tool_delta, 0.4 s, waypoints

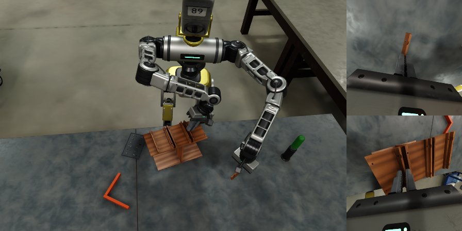R 108 904 644, -38 91 -14, -85 -41 -33, 10. L 351 1042 502, 0 100 -1, -63 0 78, 3. Base. Camera 1880, 2 78 62, 100 -3 0

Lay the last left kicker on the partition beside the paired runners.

R486533477502505505501 L504525409499500548498 B500500500
